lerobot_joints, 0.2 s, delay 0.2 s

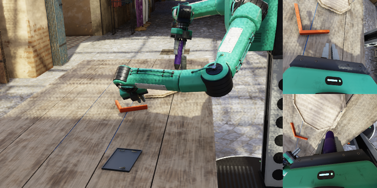R joints 76 37 -83 138 -108 88 -36, 383 -71 211, 14 19 -97, -69 -68 -23, 33. L joints 31 54 -38 89 106 -85 115, 529 309 82, -19 -70 -69, -96 -1 28, 9. Torso joints 648. Base. Camera 268 1773 589, 17 -94 -31, -99 -16 -5
{"right_j1.pos": 76.3, "right_j2.pos": 37.3, "right_j3.pos": -83.2, "right_j4.pos": 138.0, "right_j5.pos": -108.4, "right_j6.pos": 87.7, "right_j7.pos": -35.7, "right_grip.pos": 30, "left_j1.pos": 31.5, "left_j2.pos": 53.8, "left_j3.pos": -38.1, "left_j4.pos": 88.8, "left_j5.pos": 105.9, "left_j6.pos": -85.1, "left_j7.pos": 115.0, "left_grip.pos": 8, "t1.pos": 648.2, "forward.pos": 0.0, "left.pos": 0.0, "turn_left.pos": 0.0}

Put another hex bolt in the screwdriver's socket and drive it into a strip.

{"right_j1.pos": 75.8, "right_j2.pos": 37.7, "right_j3.pos": -83.4, "right_j4.pos": 138.4, "right_j5.pos": -109.3, "right_j6.pos": 87.2, "right_j7.pos": -35.7, "right_grip.pos": 21, "left_j1.pos": 31.8, "left_j2.pos": 62.3, "left_j3.pos": -38.9, "left_j4.pos": 88.9, "left_j5.pos": 100.4, "left_j6.pos": -86.0, "left_j7.pos": 126.8, "left_grip.pos": 9, "t1.pos": 648.3, "forward.pos": 0.0, "left.pos": 0.0, "turn_left.pos": 0.0}
